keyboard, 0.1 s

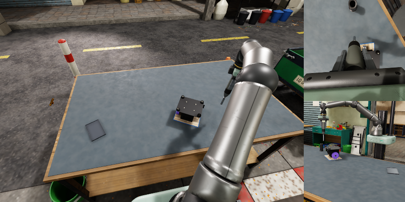R 457 527 643, 0 100 0, -43 0 -90, 36. Base. Camera 841, 0 71 70, 100 0 0

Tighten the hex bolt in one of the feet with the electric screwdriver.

> a19 r3 w10 q1 x10
